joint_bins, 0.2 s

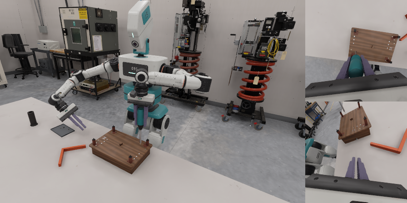R joints 58 54 -74 77 -57 74 -57, 452 -207 67, -16 71 -68, 86 -23 -45, 9. L joints 97 52 -87 111 -83 96 75, 423 225 226, 0 0 -100, 26 -97 1, 37. Torso joints 358. Base. Camera 1070 628 687, -81 -42 -40, -48 88 4

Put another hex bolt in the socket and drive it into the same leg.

150 126 111 122 97 150 175 20 126 140 128 135 126 127 123 0 128 128 128 128
